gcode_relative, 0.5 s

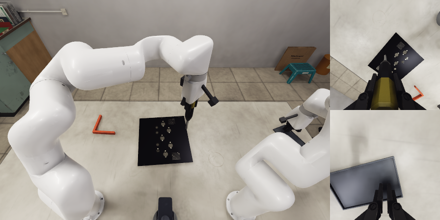R 460 -724 32, 0 7 -100, 99 11 0, 8. L 388 -109 310, 0 -1 -100, -71 71 -1, 33. Camera -82 0 806, 66 0 -75, 0 -100 0

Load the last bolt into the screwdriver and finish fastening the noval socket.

T1 G91 G1 X-0.2 Y0.0 Z-1.5 A0.0 B0.0 C0.0 S17.2
T2 G91 G1 X0.0 Y0.0 Z0.0 A0.0 B0.0 C0.0 S0.1
